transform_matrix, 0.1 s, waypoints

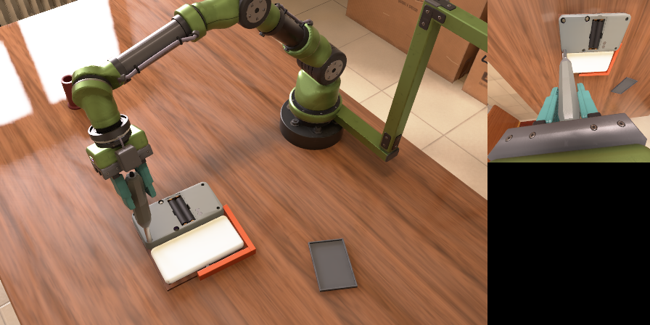R 523 81 199, -2 36 -93, -100 -4 0, 34. Camera 687 625 912, -39 -52 -76, -80 59 0
matrix: 0.040 -0.999 -0.018 0.523 -0.933 -0.044 0.357 0.081 -0.358 0.002 -0.934 0.199; gripper: 0.034

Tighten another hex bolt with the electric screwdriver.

matrix: 0.035 -0.999 -0.011 0.523 -0.936 -0.037 0.351 0.081 -0.351 -0.002 -0.936 0.194; gripper: 0.024
